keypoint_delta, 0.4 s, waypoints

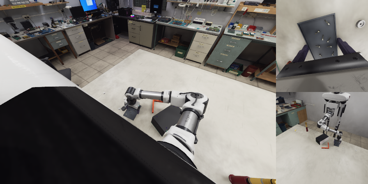R -45 697 390, 0 100 1, -89 0 45, 96. Base. Head 35 50. Camera 711, 0 77 64, 100 0 0

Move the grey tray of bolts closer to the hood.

R500500500512500494487500506 E499500
